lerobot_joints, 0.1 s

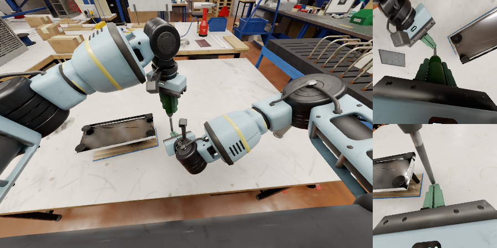R joints 118 13 -120 115 14 -72 -69, 518 26 94, 79 28 -54, 34 -94 0, 2. L joints 117 12 -75 81 86 -105 36, 536 28 238, 0 1 -100, 54 84 1, 31. Torso joints 396. Base. Camera 196 -6 536, 65 -5 -76, -8 -100 0
{"right_j1.pos": 117.9, "right_j2.pos": 12.9, "right_j3.pos": -120.4, "right_j4.pos": 115.1, "right_j5.pos": 14.4, "right_j6.pos": -72.4, "right_j7.pos": -68.6, "right_grip.pos": 2, "left_j1.pos": 117.0, "left_j2.pos": 11.7, "left_j3.pos": -75.0, "left_j4.pos": 80.6, "left_j5.pos": 86.4, "left_j6.pos": -105.0, "left_j7.pos": 35.9, "left_grip.pos": 28, "t1.pos": 395.6, "forward.pos": 0.0, "left.pos": 0.0, "turn_left.pos": 0.0}

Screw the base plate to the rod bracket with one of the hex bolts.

{"right_j1.pos": 117.9, "right_j2.pos": 12.9, "right_j3.pos": -120.4, "right_j4.pos": 115.1, "right_j5.pos": 14.1, "right_j6.pos": -72.4, "right_j7.pos": -68.5, "right_grip.pos": 0, "left_j1.pos": 116.5, "left_j2.pos": 12.0, "left_j3.pos": -74.3, "left_j4.pos": 80.9, "left_j5.pos": 86.1, "left_j6.pos": -105.1, "left_j7.pos": 46.7, "left_grip.pos": 1, "t1.pos": 395.6, "forward.pos": -0.1, "left.pos": -0.1, "turn_left.pos": 0.0}
